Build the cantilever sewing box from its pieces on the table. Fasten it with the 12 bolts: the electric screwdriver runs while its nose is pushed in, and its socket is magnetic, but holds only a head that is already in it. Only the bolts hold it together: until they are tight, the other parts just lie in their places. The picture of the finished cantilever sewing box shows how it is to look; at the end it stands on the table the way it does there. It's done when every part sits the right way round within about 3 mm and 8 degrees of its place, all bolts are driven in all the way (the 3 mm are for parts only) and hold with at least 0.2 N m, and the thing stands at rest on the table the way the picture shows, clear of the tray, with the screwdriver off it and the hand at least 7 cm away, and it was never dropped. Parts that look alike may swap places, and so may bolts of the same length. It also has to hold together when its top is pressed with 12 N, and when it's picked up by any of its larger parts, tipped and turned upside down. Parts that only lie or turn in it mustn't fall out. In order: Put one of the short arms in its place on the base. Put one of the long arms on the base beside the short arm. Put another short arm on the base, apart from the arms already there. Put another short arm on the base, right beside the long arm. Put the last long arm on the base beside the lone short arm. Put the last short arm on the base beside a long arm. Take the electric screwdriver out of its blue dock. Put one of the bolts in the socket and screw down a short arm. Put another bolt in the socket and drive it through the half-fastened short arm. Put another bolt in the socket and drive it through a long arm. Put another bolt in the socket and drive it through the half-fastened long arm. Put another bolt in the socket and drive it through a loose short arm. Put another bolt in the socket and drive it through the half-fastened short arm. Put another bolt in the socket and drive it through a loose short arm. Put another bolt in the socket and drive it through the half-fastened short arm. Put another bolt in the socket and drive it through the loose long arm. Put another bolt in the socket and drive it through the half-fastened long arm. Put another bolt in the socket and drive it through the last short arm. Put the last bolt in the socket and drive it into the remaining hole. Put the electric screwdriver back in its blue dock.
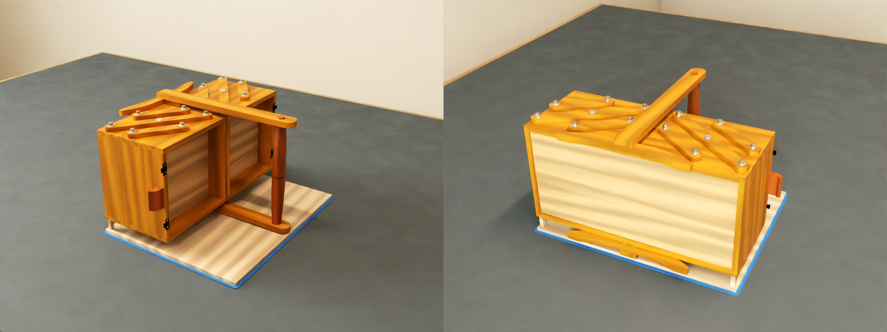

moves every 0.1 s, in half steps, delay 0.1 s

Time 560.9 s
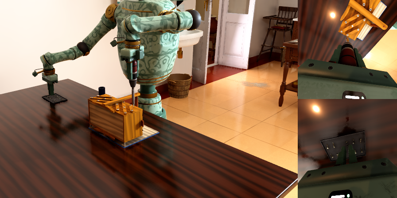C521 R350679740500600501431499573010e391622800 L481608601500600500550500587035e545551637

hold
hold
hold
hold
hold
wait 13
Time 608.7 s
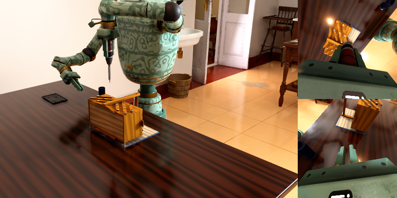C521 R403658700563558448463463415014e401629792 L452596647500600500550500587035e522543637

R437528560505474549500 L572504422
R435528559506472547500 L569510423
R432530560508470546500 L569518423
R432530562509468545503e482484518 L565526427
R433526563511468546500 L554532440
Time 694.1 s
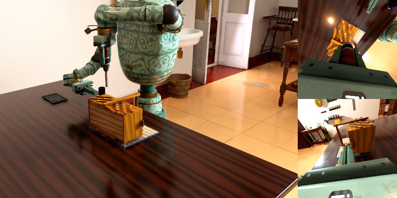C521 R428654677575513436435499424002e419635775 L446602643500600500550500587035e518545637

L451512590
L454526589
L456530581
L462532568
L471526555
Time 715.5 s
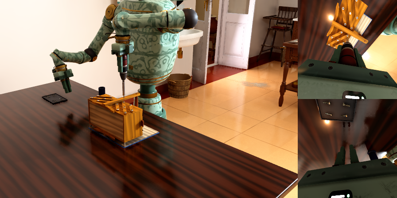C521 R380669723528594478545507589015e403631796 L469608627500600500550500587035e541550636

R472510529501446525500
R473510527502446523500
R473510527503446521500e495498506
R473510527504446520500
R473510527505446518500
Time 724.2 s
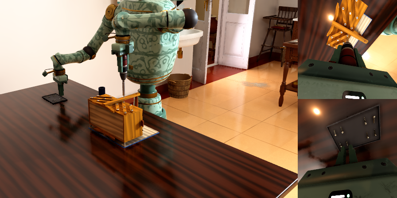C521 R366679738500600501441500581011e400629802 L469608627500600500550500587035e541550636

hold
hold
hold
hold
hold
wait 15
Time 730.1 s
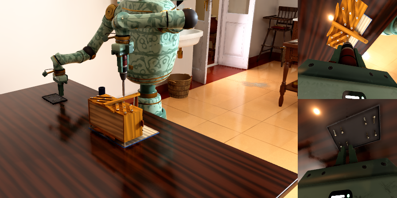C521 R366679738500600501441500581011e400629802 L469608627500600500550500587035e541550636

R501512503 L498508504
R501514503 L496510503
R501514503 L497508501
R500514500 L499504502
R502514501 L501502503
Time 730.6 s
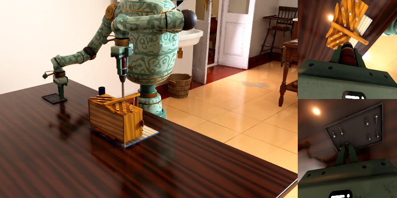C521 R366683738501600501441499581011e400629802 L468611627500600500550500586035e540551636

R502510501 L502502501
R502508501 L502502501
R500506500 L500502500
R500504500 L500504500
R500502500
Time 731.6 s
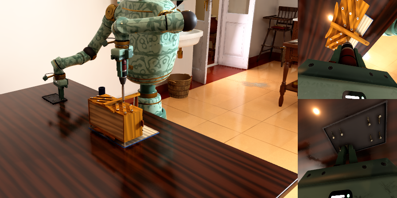C521 R366685738500600501441500581002e401630801 L468613627500600500550500587035e540552635

R501500503500500500500
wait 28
R500500500
R500496500
R500492500
R502486501500502500500 L502498501
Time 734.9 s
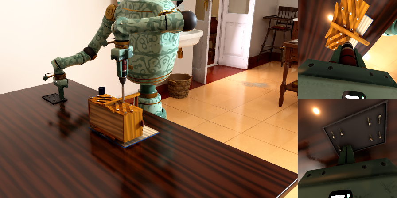C521 R366685738500600501441499581002e401630802 L468613627500600500550500587035e540552635

R505482498498506499500 L502500501
R507480495497512496500 L502502501
R509482491498518495500
R513486486497526492500 L500500500
R517490484495532491500
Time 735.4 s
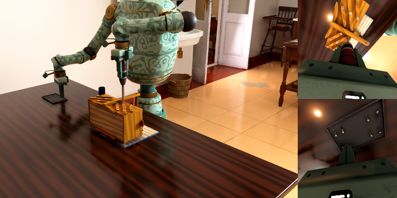C521 R368681737503600499450502586002e401629801 L468614627500600500550500587035e540552635

R520492483495536488500e514510489
R520492483495536488500 L501498503
R520492483495536488500
R520492483496536489500
R520494483497536487500 L499498502
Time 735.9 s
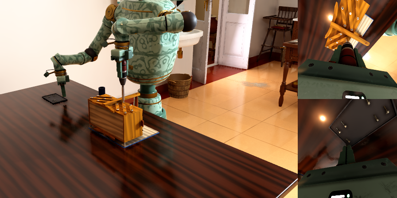C521 R372679732511599492480510598002e403631799 L468614627500600500550500586035e540552635

R518494482498536486500
R518492482498534486500 L500498500
R518492482497534487500
R520492483498536486500e513508491 L502502501
R520492483498536486500 L502506501
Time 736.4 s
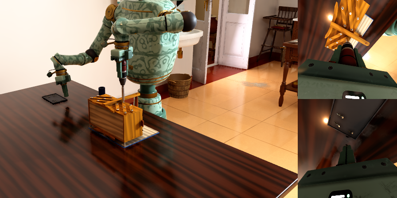C521 R377677727519597485514513598002e405632797 L468614627500600500550500587035e540552635

R520492483499534484500 L500508500
R519492480501534485500 L500510500
R519492480502534483500 L500510500
R519492480502534483500
R520492483503534481500
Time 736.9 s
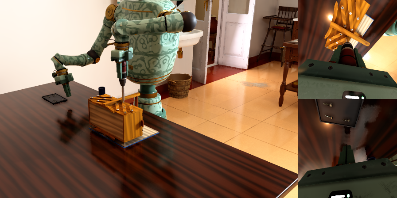C521 R382675722528593477548507587002e407634794 L468615627500600500550500587035e540553635

R520492483503534481500e510504489
R518492482504532482500
R519492480505532480500
R518492482505532480500 L500508500
R518492482505532480500
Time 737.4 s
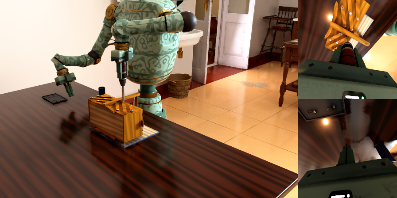C521 R386673718535589472570495571002e409634792 L468615627500600500550500587035e540553635

R520492483505532480500
R519490480505532480500e512506490
R519490480506532478500
R518492482507530477500 L501508498
R518492482509530478500
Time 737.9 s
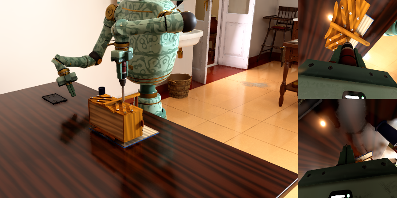C521 R390671713542584465585477547002e411635790 L468616627500600500550500587035e540553635

R518492482509530478500
R518492482509528478500
R518492482509528478500 L500508500
R518490482509528478500
R518492482510528476500e512504490
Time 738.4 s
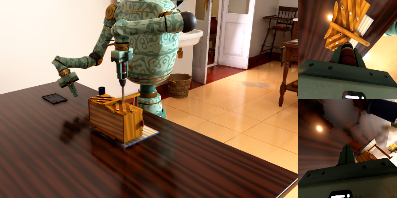C521 R395669708548578459588457521002e412635788 L468616627500600500550499587035e540553635

R518492482511528474500
R520492481511528474500
R518490482511526477500
R518490482512526475500
R518490482512524475500
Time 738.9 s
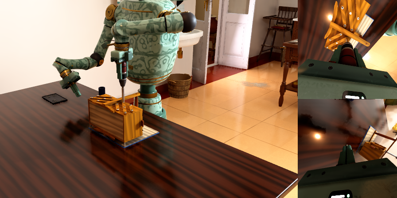C521 R399667704554571454578438495002e414636787 L468616627500600500550500587035e540553635

R520492483513524473500 L502508501
R520492483513524473500
R518490482513524473500
R518490482513522473500e512502490 L501508498
R518492482513522473500
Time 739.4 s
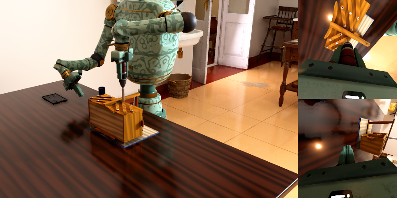C521 R404665700559563450557423471002e415636785 L468616627500600500550500587035e540553635

R520492483514522471500
R518490482514522471500
R518490482516520472500
R518490482516520472500
R518490482516518472500
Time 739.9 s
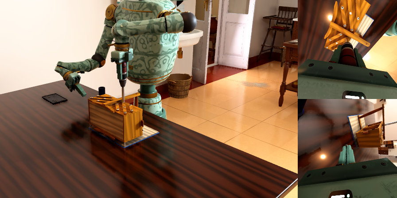C521 R409663695564553445526417450002e417637782 L468616627500600500550500587035e540553635

R518490482514518471500 L500508500
R518490482517518470500e512502488
R517492484517518470500
R517490484517516470500
R517490484517516470500
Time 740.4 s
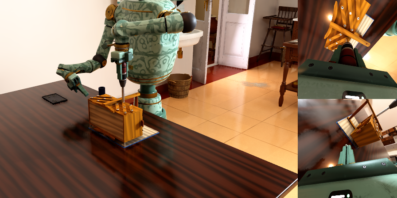C521 R414661691568545442498422438002e419637780 L468617627500600500550500587035e540553635

R516490481518516469500
R518492482518514469500
R517490484517512470500 L500508500
R517492484519512471500
R517490484519512469500
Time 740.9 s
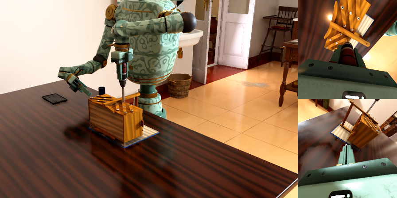C521 R418659686571535439470438428002e420637778 L468617627500600500550499587035e540553635

R516490481518512469500e512498486
R515490483518510469500 L500504500
R517490484519510469500 L500502500
R517492484520510468500 L500498500
R518490482519508467500 L500498500
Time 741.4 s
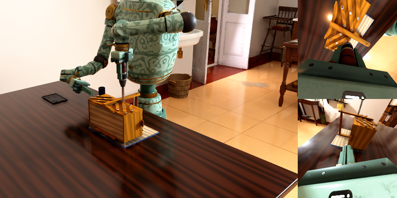C521 R423657682574525437448463423002e422636776 L468616627500600500550500587035e540553635

R515490483518506469500
R515490483519506469500 L500506500
R513492486518506473500 L500510500
R512492488513506478500 L500510500
R508494493511504483500 L500508500
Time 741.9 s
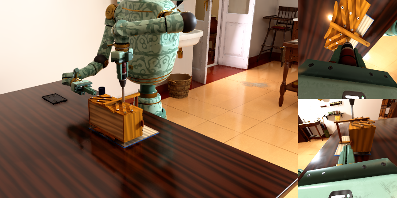C521 R427655678576515436437491423002e423636773 L468617627500600500550500587035e540553635

R506496496508502488500 L500508500
R504498497
R501500498
hold
hold
hold
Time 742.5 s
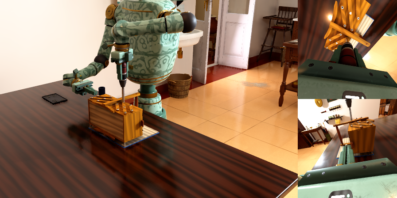C521 R428654677576513436435499424002e424636772 L468617627500600500550500587035e540553635

hold
hold
hold
hold
hold
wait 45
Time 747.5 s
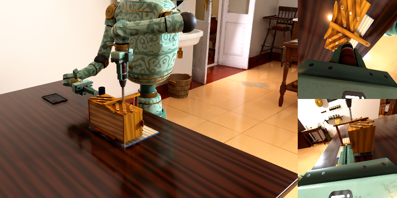C521 R428654677576513436435499424002e424636772 L468617627500600500550500587035e540553635

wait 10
L500506500
L500502500
L500496500
L500490500
L499482502
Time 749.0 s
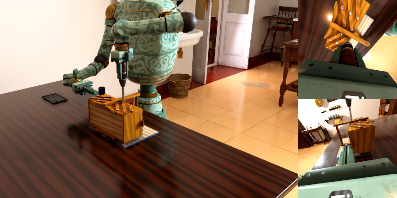C521 R428654677576513436435499424002e424636772 L468616627500600500550500587035e540553635

L497470505
L491460513
L481458526
L470458539
L459458551
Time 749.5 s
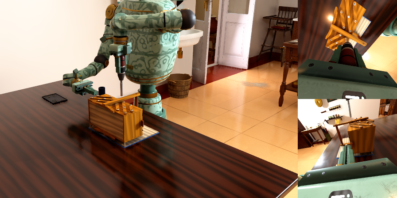C521 R428654677576513436435499424002e424636772 L464607632500600500550500587035e537549636

L451466563
L443472570
L439482575
L436490576
L437498578
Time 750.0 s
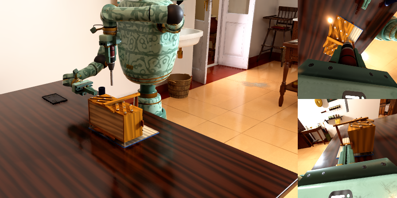C521 R428654677576513436435499424002e424636772 L451602647500600500550500587035e525545636

L437504578
L441512576
L442522572
L448528566
L455532556
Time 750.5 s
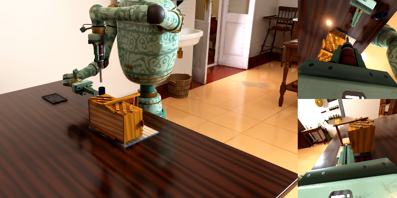C521 R428654677576513436435499424002e424636772 L435605667500600500550500587035e505546640

L466530541
L478524527
L488514514
L495504506
hold
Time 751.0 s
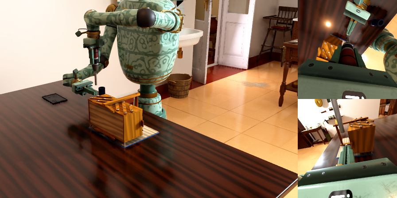C521 R428654677576513436435499424002e424636772 L429612675500600500550500587035e494550644

hold
hold
hold
L502498501
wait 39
R502498501
R502496501
R503492499
R503488499
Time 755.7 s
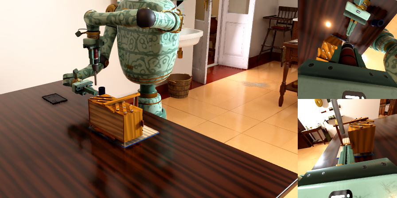C521 R428654677576513436435499424002e424636772 L429612675500600500550500587035e494550644

R505482498e508502497
R505480498
R506480496
R505480498
R504482497
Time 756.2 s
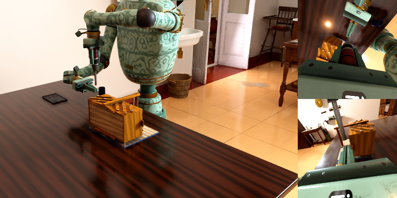C521 R429649676576513436435499424002e425636772 L429612675500600500550500587035e494550644

R503488499
R500490500
R499492502
R500492500
R502494501
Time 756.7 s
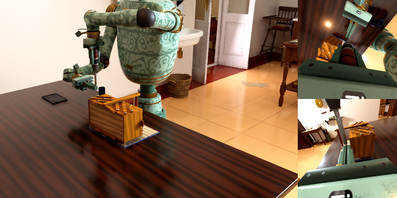C521 R429647676576513436435499424002e424636772 L429612675500600500550500587035e494550644

R502492501
R501492503
R502492501
R500492500
R500490500
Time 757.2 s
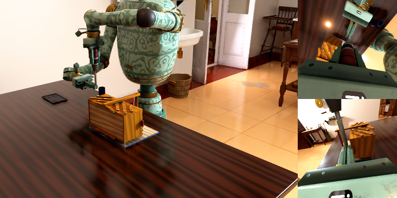C521 R429645676576513436435499424002e424636773 L429611675500600500550500587035e494550644

R500488500
R502488501
R502488501
hold
R500492500
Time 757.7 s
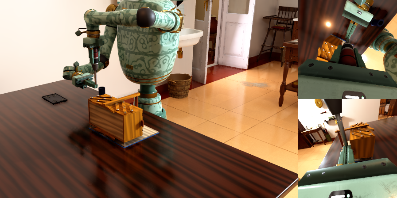C521 R429644676575514436435499424001e424636773 L429611675500600500550500587035e494550644

hold
hold
R502496501
R502498501
R502500501
